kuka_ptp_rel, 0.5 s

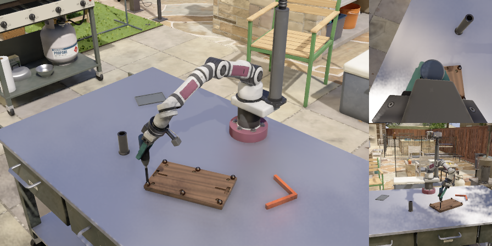R joints -10 59 46 -57 89 66, 573 -23 169, 12 -48 -87, -97 -25 0, 34. Camera 1370 1070 1114, -58 -63 -52, -72 69 -3

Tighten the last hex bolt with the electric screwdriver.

PTP_REL {A1 -0.04, A2 0.07, A3 0.56, A4 0.17, A5 -0.65, A6 0.61}
GRIP(0.0)
